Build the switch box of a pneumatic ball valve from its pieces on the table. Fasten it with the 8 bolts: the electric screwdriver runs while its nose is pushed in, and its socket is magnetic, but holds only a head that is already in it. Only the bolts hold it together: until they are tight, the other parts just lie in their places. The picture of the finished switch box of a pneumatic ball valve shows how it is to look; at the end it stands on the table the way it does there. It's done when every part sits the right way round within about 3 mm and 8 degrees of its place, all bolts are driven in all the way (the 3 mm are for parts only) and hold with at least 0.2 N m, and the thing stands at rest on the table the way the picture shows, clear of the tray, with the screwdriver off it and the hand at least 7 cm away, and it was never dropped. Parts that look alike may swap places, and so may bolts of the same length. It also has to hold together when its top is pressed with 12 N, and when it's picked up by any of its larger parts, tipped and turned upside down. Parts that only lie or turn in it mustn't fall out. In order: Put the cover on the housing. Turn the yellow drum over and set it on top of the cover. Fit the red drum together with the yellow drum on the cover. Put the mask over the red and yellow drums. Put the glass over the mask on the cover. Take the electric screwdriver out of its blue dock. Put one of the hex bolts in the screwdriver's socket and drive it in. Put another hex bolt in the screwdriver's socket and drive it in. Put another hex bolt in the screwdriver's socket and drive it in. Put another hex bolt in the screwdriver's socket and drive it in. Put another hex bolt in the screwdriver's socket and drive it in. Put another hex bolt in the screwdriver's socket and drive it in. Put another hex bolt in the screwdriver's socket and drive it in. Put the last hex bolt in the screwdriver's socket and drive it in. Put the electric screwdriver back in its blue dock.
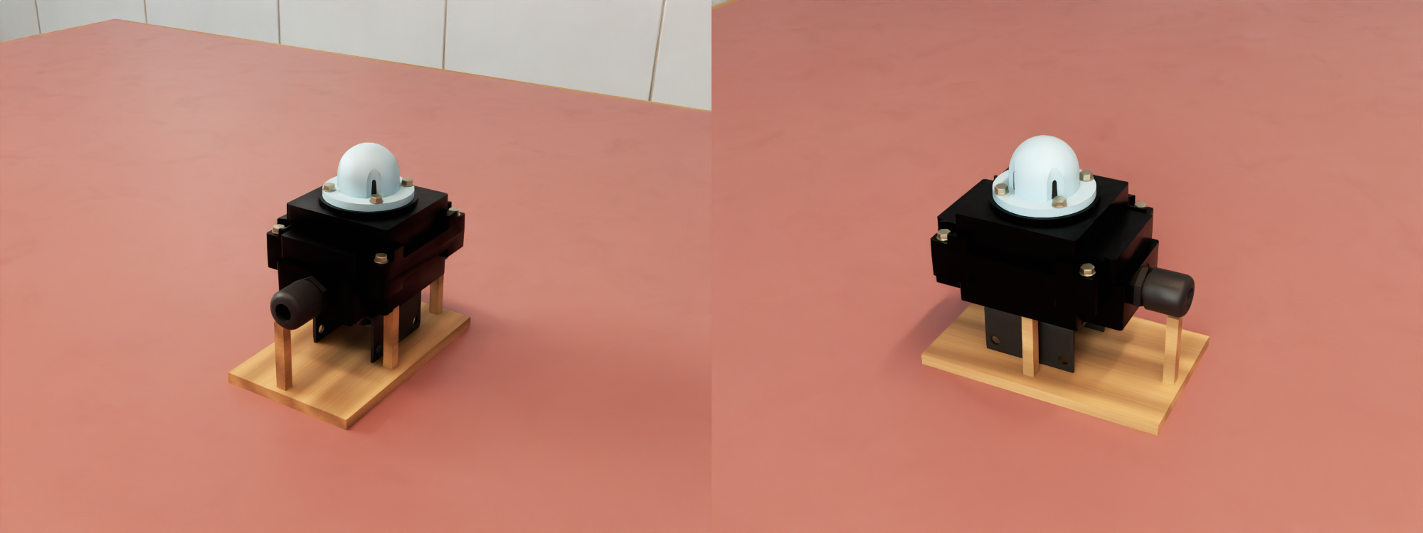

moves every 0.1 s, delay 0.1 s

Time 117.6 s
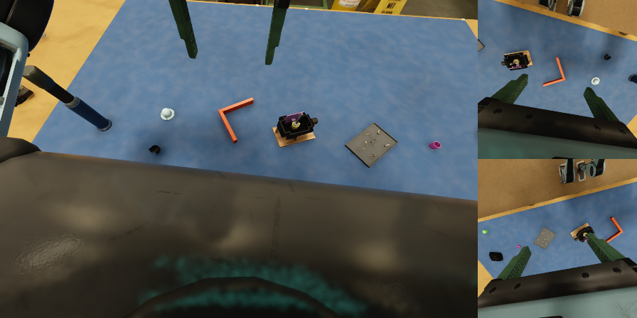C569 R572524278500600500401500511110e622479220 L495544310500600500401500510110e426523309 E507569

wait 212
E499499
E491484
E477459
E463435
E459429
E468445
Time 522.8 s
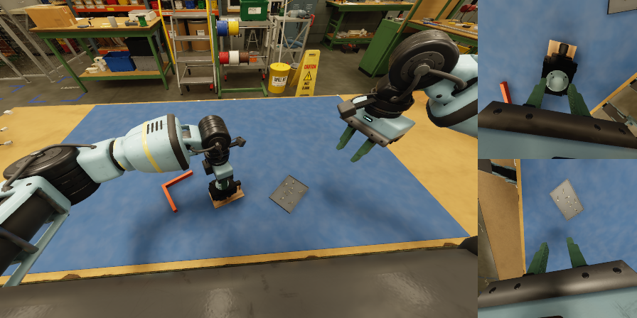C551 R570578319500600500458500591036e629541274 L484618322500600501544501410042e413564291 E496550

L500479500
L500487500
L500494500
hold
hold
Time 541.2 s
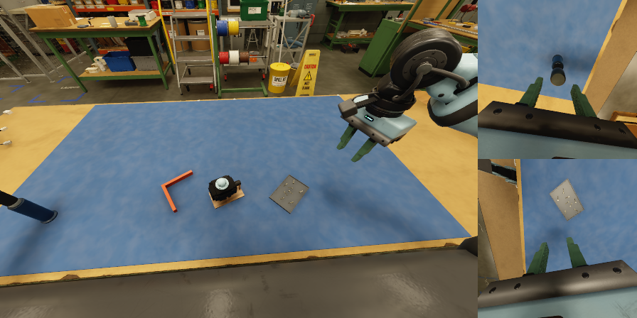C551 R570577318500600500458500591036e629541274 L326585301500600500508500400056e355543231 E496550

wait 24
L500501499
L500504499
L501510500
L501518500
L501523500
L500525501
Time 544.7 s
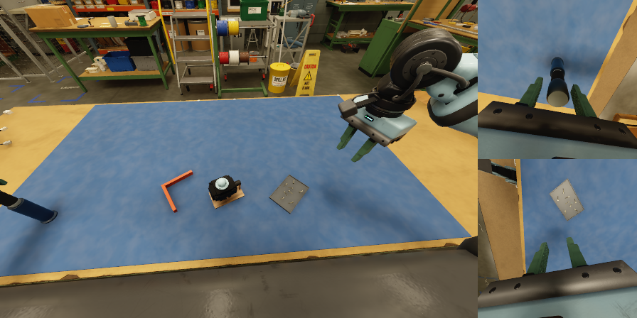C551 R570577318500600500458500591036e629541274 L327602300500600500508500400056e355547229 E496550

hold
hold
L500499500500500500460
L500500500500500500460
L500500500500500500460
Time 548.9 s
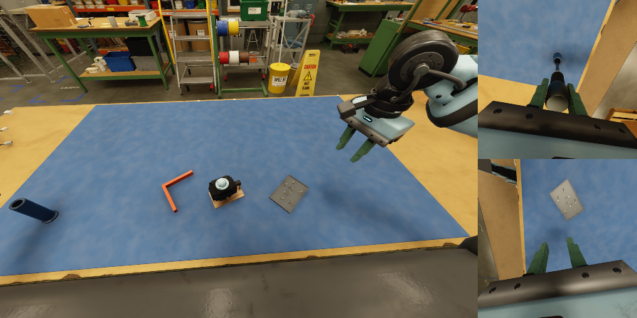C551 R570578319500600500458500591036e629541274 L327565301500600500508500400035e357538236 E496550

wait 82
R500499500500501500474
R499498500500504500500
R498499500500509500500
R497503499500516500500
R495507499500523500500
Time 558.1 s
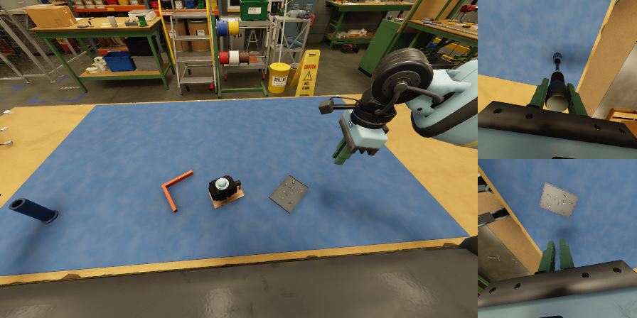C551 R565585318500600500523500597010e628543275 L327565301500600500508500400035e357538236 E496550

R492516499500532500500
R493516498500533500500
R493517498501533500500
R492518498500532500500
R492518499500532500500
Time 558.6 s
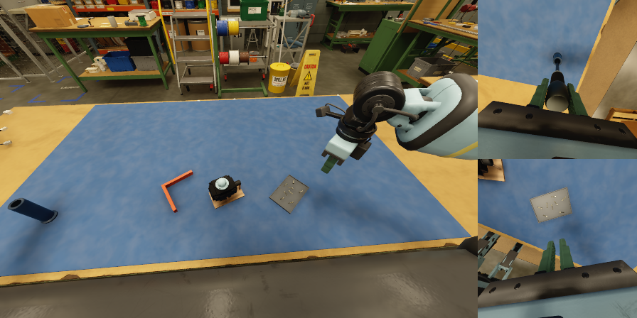C551 R561593317501600500575500566010e627546277 L327564301500600500508500400035e357538236 E496550

R492518499500533500500
R493518498501533500500e497505502
R493518498501533500500
R492518498500532501500
R492520499500533501500
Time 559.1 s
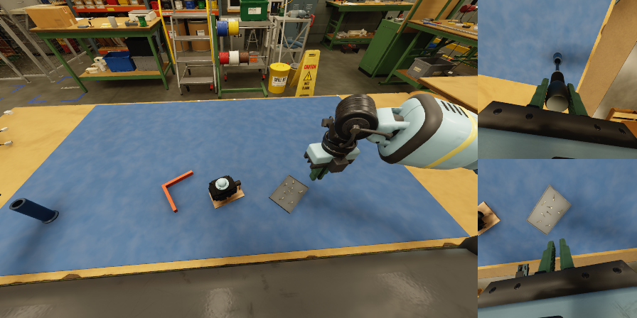C550 R557604316500600500599500510010e625550279 L327565301500600500508500400035e357538236 E496550

R493519499500533500500
R493519498500533500500
R492520498500532500500e495508504
R492521499500533500500
R492521499500533500500
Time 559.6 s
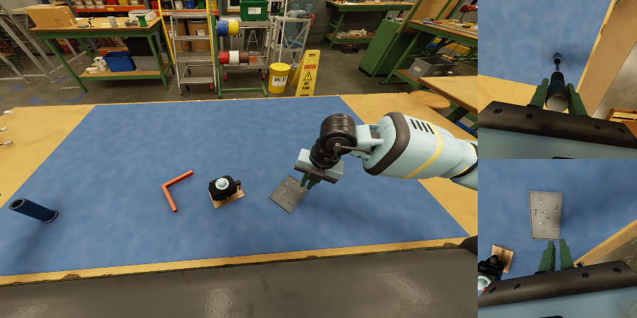C551 R553615316500600500587500450010e622556281 L327565301500600500508500400035e357538236 E496550

R493520498500532500500
R494521498500533500500
R493522499500533500500
R493523499500530500500
R494523499500526500500e494511502
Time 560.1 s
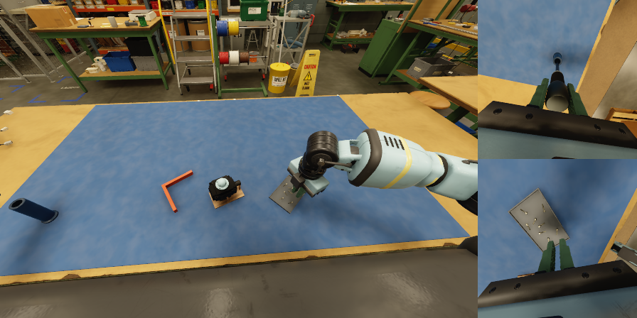C551 R549626315500600499542500409010e618563282 L327565301500600500508500400035e357538236 E496550

R495521499500519500500
R497516499501510500500
R499510500
R500505500
hold
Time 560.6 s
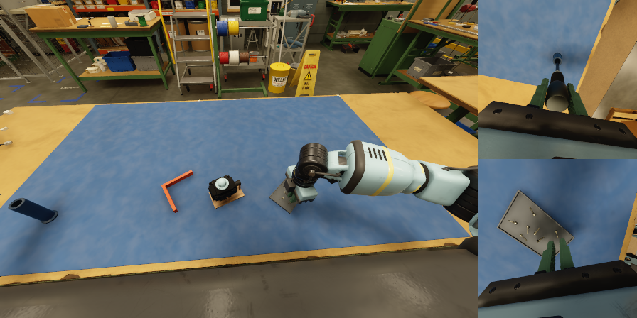C551 R547635315500600500520500402010e616568283 L327564301500600500508500400035e357538236 E496550

hold
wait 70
R500502500
R500506500
R501512500
R501515501
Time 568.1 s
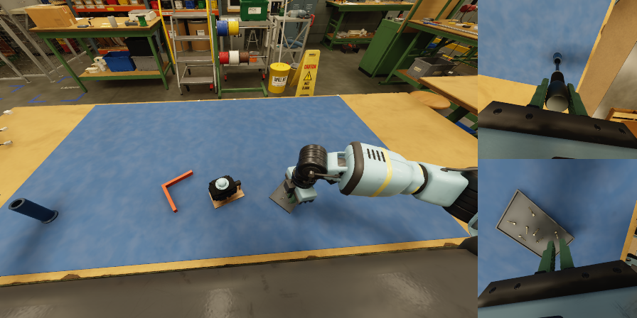C551 R547636314500600500520500402010e616569282 L327564301500600500508500400035e357538236 E496550

R500514501
R500511500
R500508500
R500506500500500500500
R500504500
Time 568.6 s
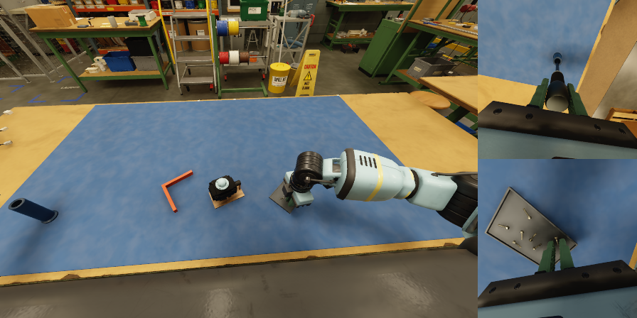C551 R547643315500600500520500402010e615572282 L327564301500600500508500400035e357538236 E496550

R500503500
R500501500
hold
R500500500500500500490
hold
hold
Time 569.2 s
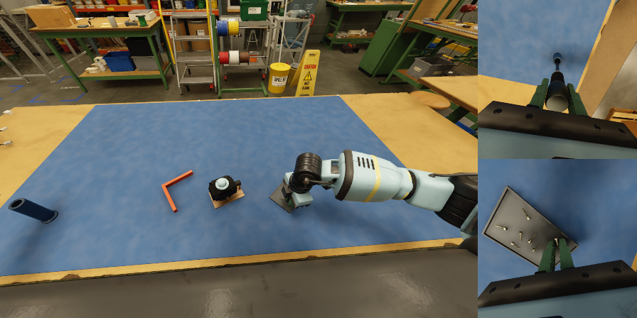C551 R547644315500600500520500402009e615572282 L327564301500600500508500400035e357538236 E496550

hold
hold
hold
hold
hold
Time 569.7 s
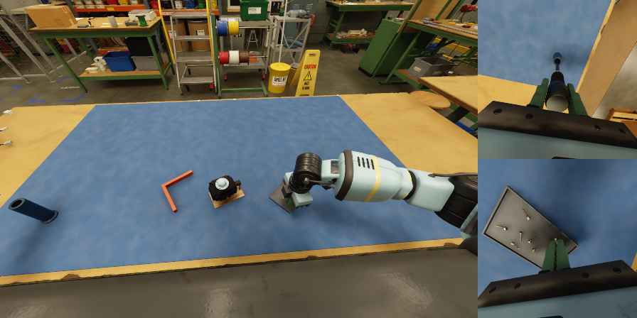C551 R547644315500600500520500402002e615572282 L327564301500600500508500400035e357538236 E496550

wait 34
R501498500 L501498500
R501494500 L502494500
R500489500500498501500 L507488500
R498484501499493503500 L518482502e500490498
R495483502499486506500 L530479505e500485496
R492486503500479510500 L540481505e500485494
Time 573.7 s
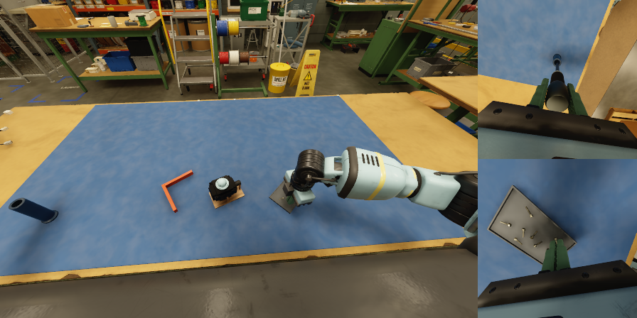C551 R547640315498600499525500403002e616570282 L330561301500600500508500400035e357537236 E496550

R490492502500473513500e508498497 L547486505e500488495
R488492503501471515500 L550487505
R488494502502471515500 L554486505e502491502
R488487506506472515500 L554484506
R489494503506472515500 L552494507
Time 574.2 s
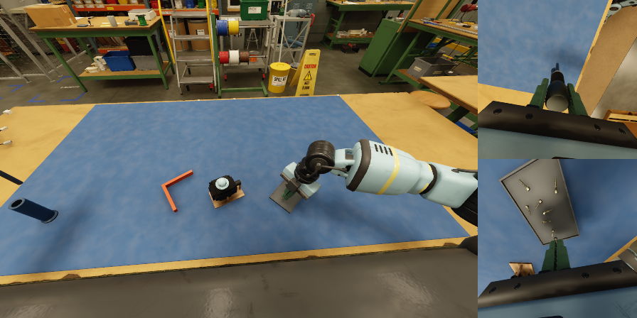C551 R541634317476597495566512426002e619567280 L355552305499600500508500400035e357531235 E496550

R488495503507472515500 L552495507
R488493504509473516500 L552494506
R489492503510474516500 L553495506e508490516
R489493503511474516500 L553496507
R489493504513475517500 L551496508e511486519
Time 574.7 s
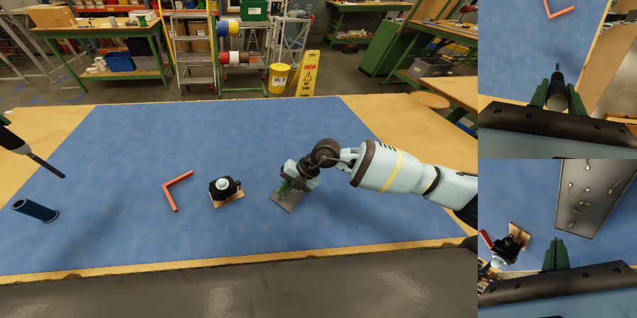C550 R534631319453588489585543470002e620569278 L383550308500600500508500400035e360528242 E496550

R489492504514476517500 L551497508e513483520
R489493503515477517500 L552498507
R488494503516478517500 L552499507
R488493503518478518500 L552500507e520488526
R489492504519480518500 L552500507
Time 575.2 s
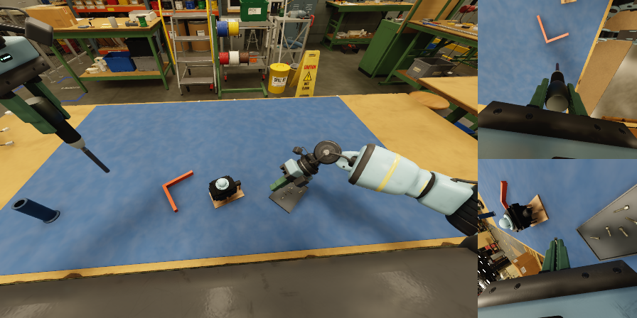C551 R528627321433572485569569522002e620575276 L411550313499600500508500400035e368521255 E496550

R489492504519481518500 L552500506
R489491504521482518500 L552500506
R489492503521484518500 L551502507e530488526
R489492504522485519500 L552501507
R489492504523486519500 L552501506
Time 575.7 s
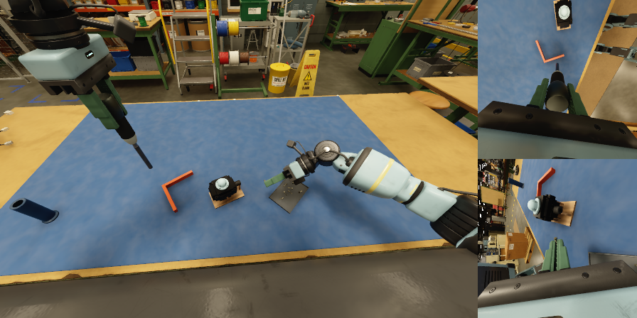C551 R522622322417552482529569566002e617582274 L440550316500600500508500400035e382514269 E496550

R489492503524487519500 L551503507
R489493503524489519500 L551505507e538493522
R488493503524490519500 L551505507
R488492503525492519500 L551505506
R488493502524494518500 L551507506
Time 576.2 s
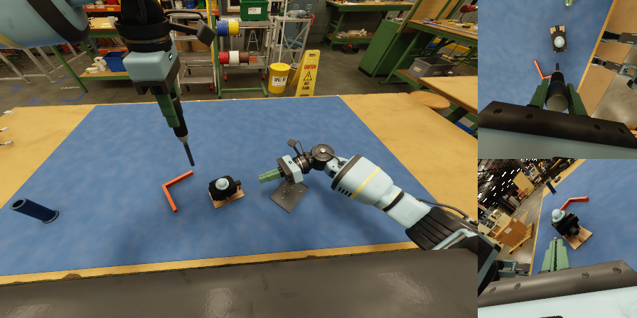C551 R516618325406529479490536593002e609593272 L468552320499600500508500400035e402511282 E496550

R486494502521496516500 L551508506
R485496500516497512500 L550511505e545501512
R486498499508498506500 L549514506
R489499498 L545516506
R494498499 L536521505
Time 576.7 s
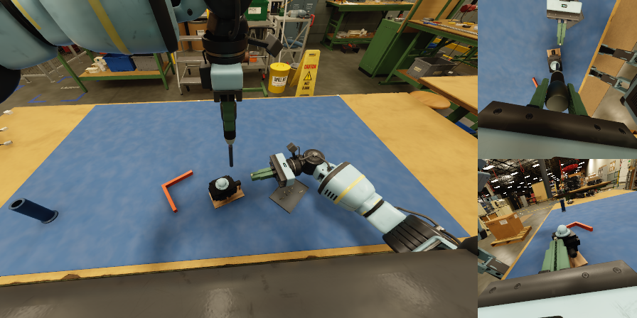C551 R509615325403511478478500598002e601600270 L496557323499600500508500400035e427511290 E496550

L524524503
L511519501
L503512500
L499505500
hold
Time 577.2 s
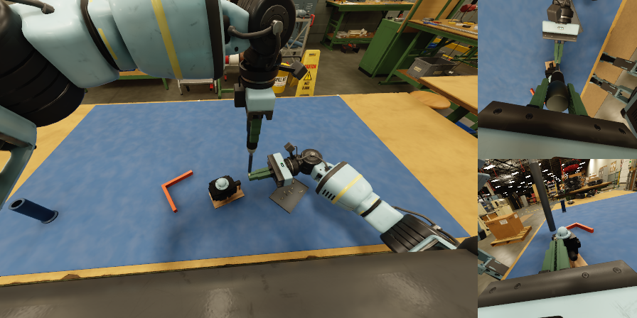C551 R507614324403511478478500598002e600600271 L507567325500600500508500400035e437516293 E496550

hold
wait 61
L500500500
L500502500
L500504500
L500505500
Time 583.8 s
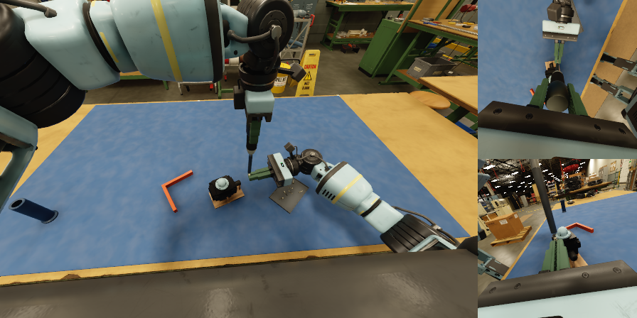C551 R507614324403511478478500598002e600600271 L507568325500600500508500400035e437517293 E496550

L500505500
L501504500
L501502500
L501501500
hold
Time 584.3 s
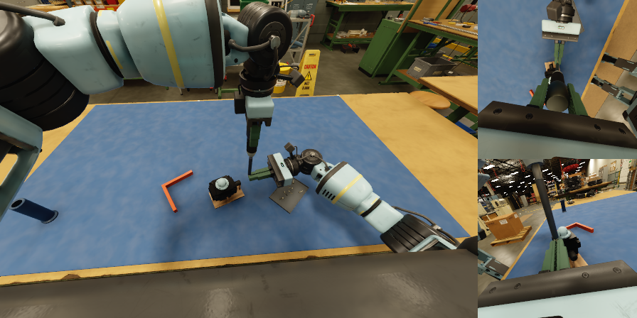C551 R507614324403511478478500598002e600600271 L507571325500600500508500400035e437518293 E496550

L500501500
hold
L499501500
hold
L499500499
hold
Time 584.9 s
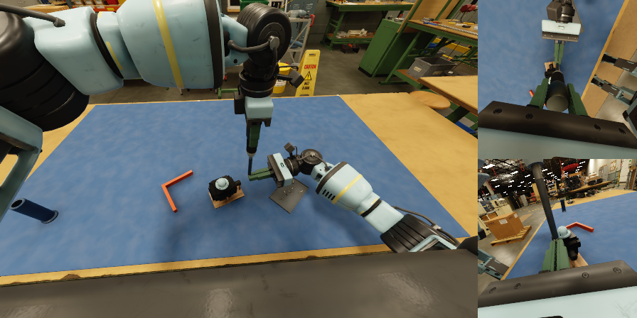C551 R507615324403512478478500598002e600600271 L507571325500600500508500400035e437518293 E496550

L500501499
L501501499
L501502499
L500503500
L500505500
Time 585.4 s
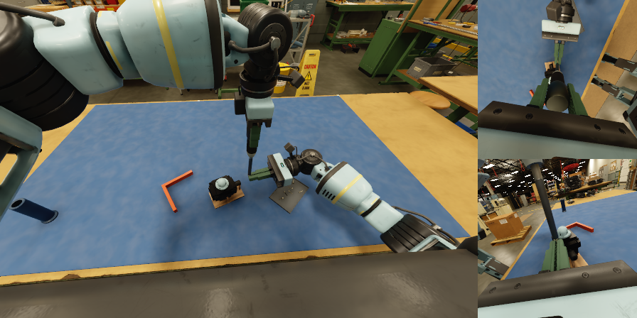C551 R507615324403512478478500598002e600600271 L507571325500600500508500400035e437518293 E496550

L499507500
L500507500
L501507500
hold
L501505500
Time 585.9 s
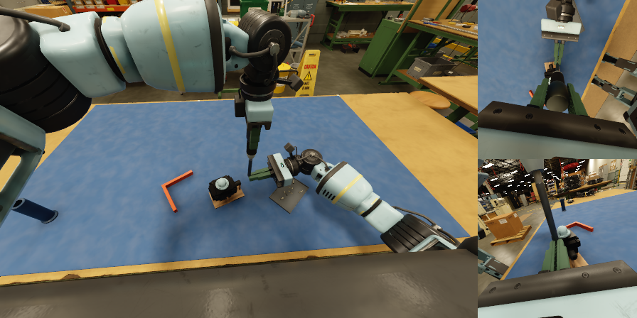C551 R507615325403512478478500598002e600600271 L508573325500600500508500400035e437519294 E496550

L501504500
L501503500
L501500500
L501497500
L501498500
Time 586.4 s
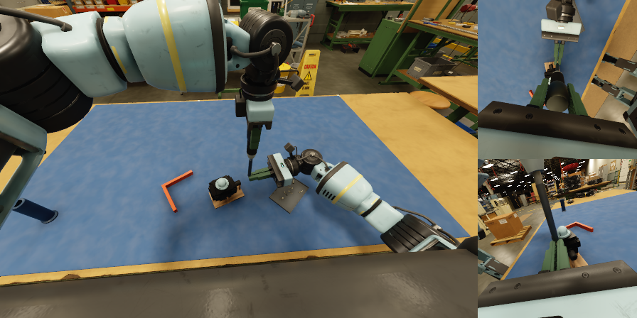C551 R507615325403512478478500598002e600600271 L508573325499600500509500400035e438519294 E496550

hold
hold
hold
hold
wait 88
R500499500500500500514
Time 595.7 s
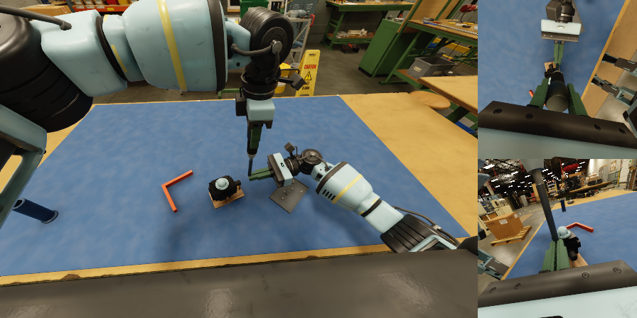C551 R507615325403512478478500598002e600600271 L508572325499600500508500400035e438519294 E496550

R500499500500500500510
hold
R500501499
hold
R500501500
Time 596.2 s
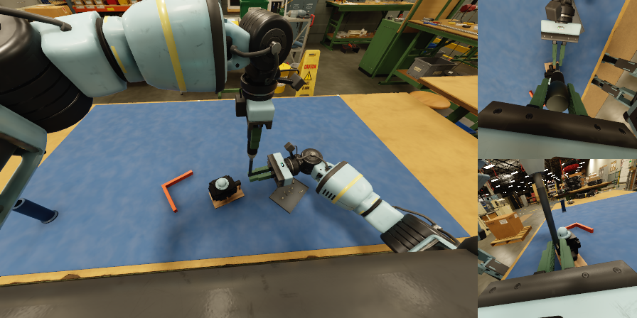C551 R507614324403512478478500598012e600600271 L508573325500600500508500400035e438519294 E496550

hold
L499498500
L498497500
L496496499
R500500500500500500488 L493494498
R501500499500501499500 L480491499e481492497
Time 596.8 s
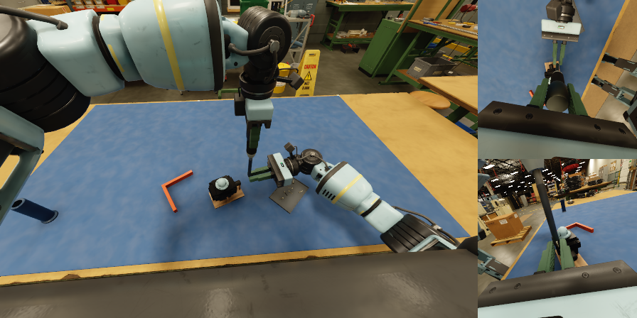C551 R507614324403512478478500598012e600600271 L507572325500600500508500400035e437519294 E496550

R500500498501503497500 L466489500
R490503494501508491500e516494495 L456491502
R478508489501513486500 L452497502
R474507489502512488500 L452501503
R475505493502508493500 L455506503e462502490
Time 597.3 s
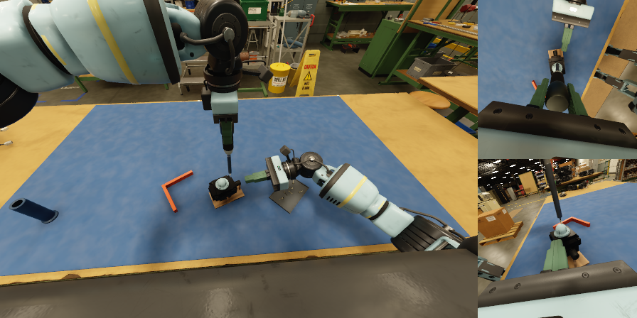C551 R503616322404524489489501599000e606598269 L489569325500600500508500400035e419517291 E496550

R479507496500504496500 L465519503
R483505499 L477526502
R489505500 L489524500
R494502501 L497513500
R497502499 L500507500
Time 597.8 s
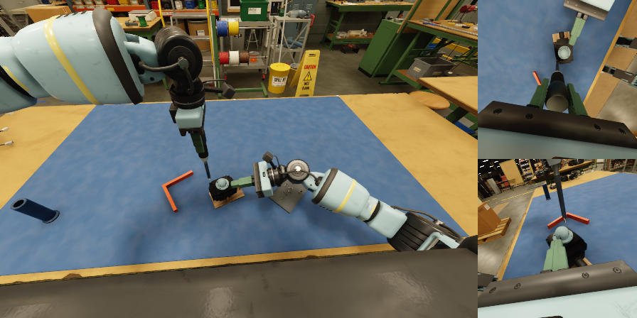C551 R492620320405531497497501600000e603598271 L473579326500600500508500400035e406523288 E496550

R499504499 L500504500
R500505500 L500501500
R500505501
R500505500
R500505500
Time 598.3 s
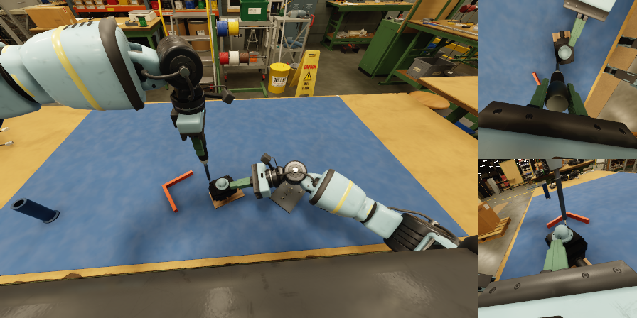C551 R491622320405531497497500600000e601599271 L472581326500600500508500400035e405524289 E496550

R500506499
hold
hold
hold
hold
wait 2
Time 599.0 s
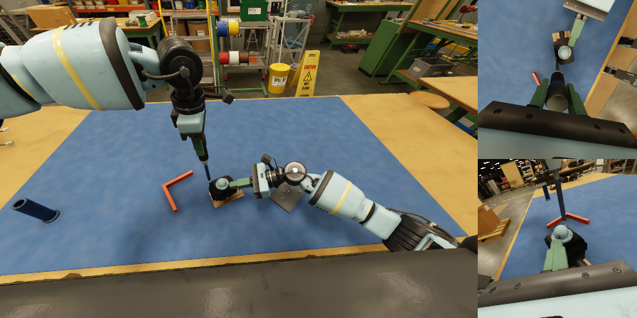C550 R491622321405530497497500600000e601600271 L472581326500600500508500400035e405524289 E496550

hold
hold
hold
hold
hold
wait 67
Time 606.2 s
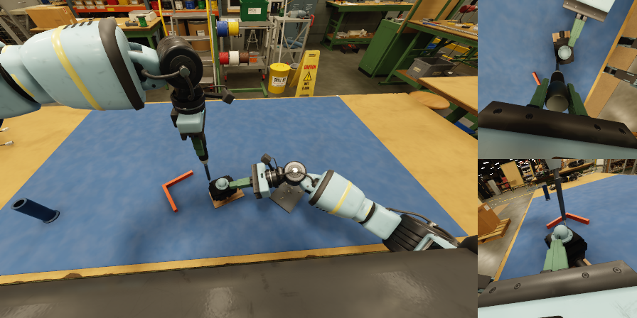C550 R491622321405530497497500600000e601600271 L472581326500600500508500400035e405524289 E496550

hold
hold
hold
hold
hold
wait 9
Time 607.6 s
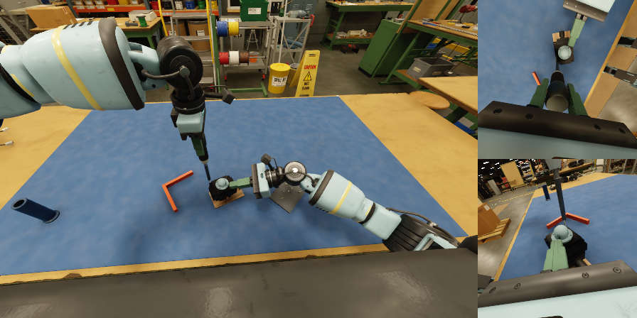C550 R491622321405530497497500600000e601600271 L472581326500600500508500400035e405524289 E496550

hold
hold
hold
hold
hold
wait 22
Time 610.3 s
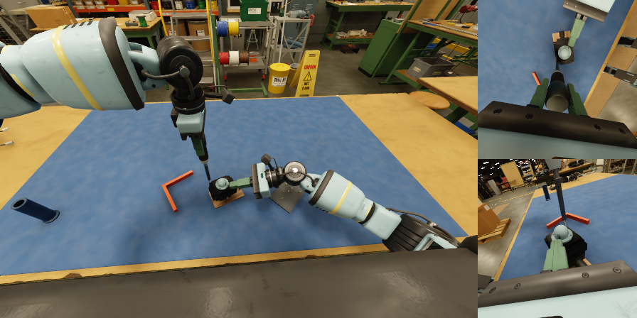C550 R491622321405530497497500600000e601600271 L472581326500600500508500400035e405524289 E496550

hold
hold
hold
hold
hold
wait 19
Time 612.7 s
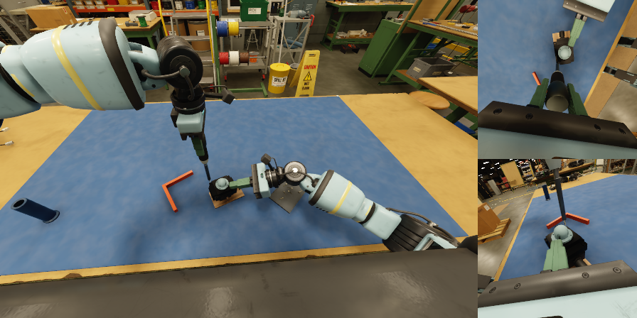C550 R491622321405530497497500600000e601600271 L472581326500600500508500400035e405524289 E496550

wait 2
L500501500
hold
L500501501
L501501501
hold
L500501500
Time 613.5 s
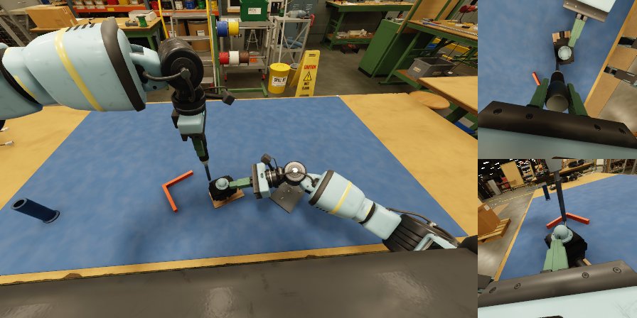C550 R491622321405530497497500600000e601600271 L473582327500600500508500400035e405524289 E496550

hold
L500501500
L500501501
L500501501
L500501500
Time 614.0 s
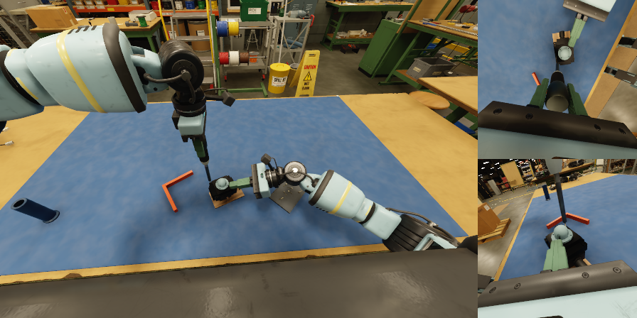C550 R491622321405530497497500600000e601600271 L472583327500600500508500400035e405525289 E496550

L500501500
hold
L500501501
hold
L500501500
